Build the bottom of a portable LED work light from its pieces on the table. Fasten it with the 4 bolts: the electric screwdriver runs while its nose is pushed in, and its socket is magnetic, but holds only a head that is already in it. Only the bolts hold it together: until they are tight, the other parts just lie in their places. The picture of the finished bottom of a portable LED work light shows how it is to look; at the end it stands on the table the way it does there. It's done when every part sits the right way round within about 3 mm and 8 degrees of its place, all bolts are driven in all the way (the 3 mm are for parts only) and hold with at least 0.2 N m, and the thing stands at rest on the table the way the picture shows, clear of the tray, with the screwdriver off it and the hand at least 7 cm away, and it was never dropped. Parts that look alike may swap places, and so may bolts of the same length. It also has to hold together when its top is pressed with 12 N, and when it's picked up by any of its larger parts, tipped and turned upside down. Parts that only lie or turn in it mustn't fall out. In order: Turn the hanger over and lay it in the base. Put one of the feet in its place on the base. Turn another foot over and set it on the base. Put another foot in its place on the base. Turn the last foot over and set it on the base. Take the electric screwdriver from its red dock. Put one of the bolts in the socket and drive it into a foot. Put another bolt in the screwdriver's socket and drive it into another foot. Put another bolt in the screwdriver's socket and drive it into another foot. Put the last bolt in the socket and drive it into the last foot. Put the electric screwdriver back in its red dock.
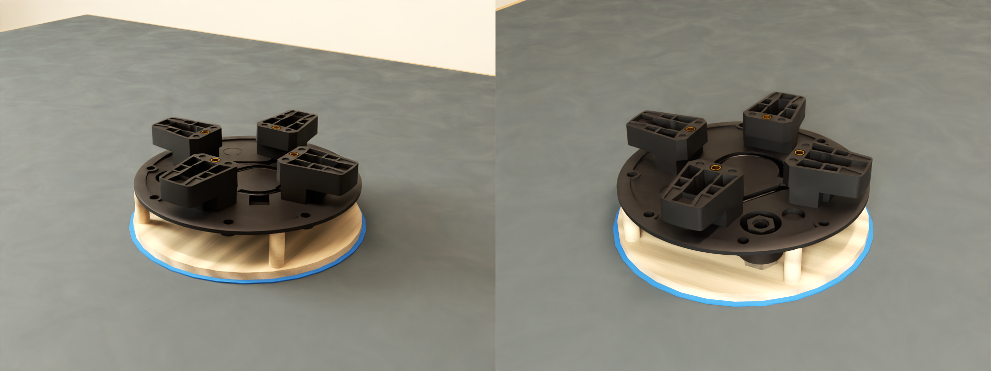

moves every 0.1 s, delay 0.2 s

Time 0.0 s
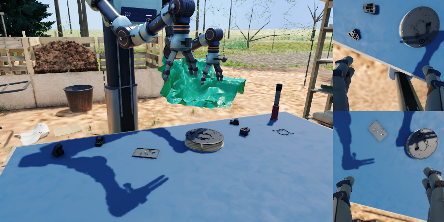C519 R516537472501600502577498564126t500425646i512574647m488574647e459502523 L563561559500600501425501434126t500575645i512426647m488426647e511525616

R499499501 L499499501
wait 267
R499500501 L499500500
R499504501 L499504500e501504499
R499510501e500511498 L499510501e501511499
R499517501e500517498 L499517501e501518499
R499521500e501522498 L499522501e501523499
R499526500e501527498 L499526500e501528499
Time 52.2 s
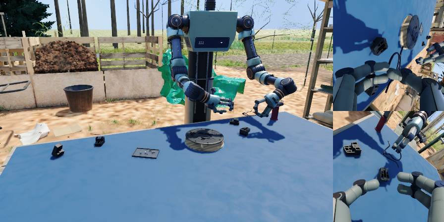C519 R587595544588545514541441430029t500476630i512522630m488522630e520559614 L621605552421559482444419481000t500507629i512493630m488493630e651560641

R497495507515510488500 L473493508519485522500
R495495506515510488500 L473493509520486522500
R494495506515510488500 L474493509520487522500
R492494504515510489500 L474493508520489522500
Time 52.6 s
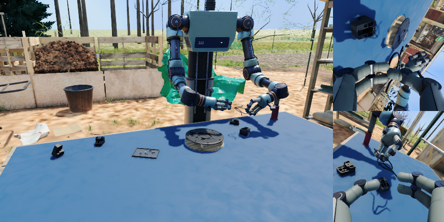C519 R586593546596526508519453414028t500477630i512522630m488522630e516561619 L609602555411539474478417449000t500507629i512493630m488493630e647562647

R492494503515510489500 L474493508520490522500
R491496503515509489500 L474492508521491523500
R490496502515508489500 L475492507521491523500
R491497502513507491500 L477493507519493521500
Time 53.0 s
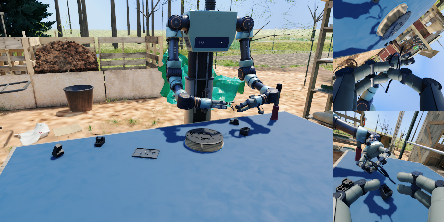C519 R583591547600509497499473404028t500477630i512522630m488522630e512563626 L597598558407518467515436425000t500507629i512493630m488493630e640564654

R492498502511506492500 L479495507517494519500i500503499
R493498502508505494500 L484496506513496515500
R495498501505503496500 L490497504508498510500
L496498502503499505500
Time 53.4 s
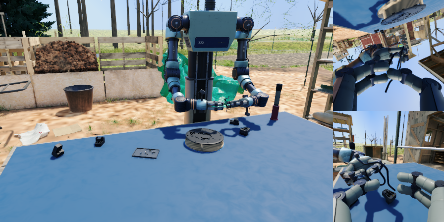C519 R579590547599496486486494401028t500477630i512522630m488522630e510564630 L586594561409499458540469414000t500507629i512493630m488493631e631565659

hold
L500499501500500500500
L500499501
hold
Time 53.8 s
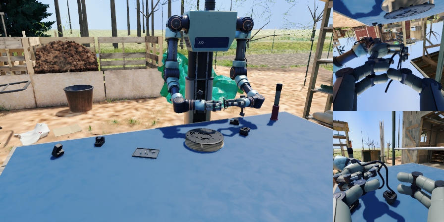C519 R577590547598494484484499401028t500477630i512522630m488522630e509564631 L583593561411493456545479413000t500507629i512493630m488493631e628565660

hold
hold
hold
hold
hold
hold
hold
hold
hold
hold
hold
hold
hold
hold
Lm500504498
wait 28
R500499502500502499500
R500500504501507498500
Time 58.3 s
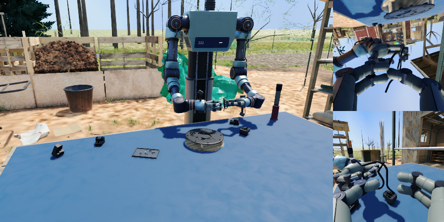C519 R577590547598494484484499401028t500477630i512522630m488522630e509564631 L584593561410494456544479413000t500507629i512493630m488493631e628565660

R499501507501512496500
R499502509501517494500
R500503510501520492500
R502502508501519493500
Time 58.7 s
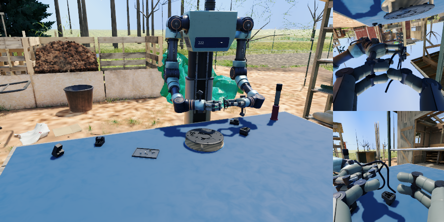C519 R577590547597492477477500403028t500477630i512522630m488522630e509565637 L584593561410494456544479413000t500507629i512493630m488493631e628565660

R504501504501516495500
R508499499501509497500
R510498495
R509498495
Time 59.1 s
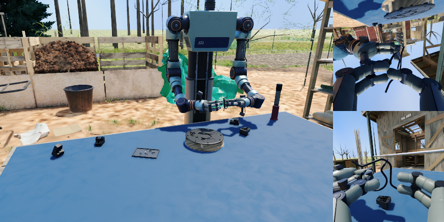C519 R576591550585483450450505414028t500477630i512522630m488522630e514565651 L584593562410494456544479413000t500507629i512493630m488493631e628565660

R506498498500500500500
hold
Rt500505500i500495500m500495500
hold
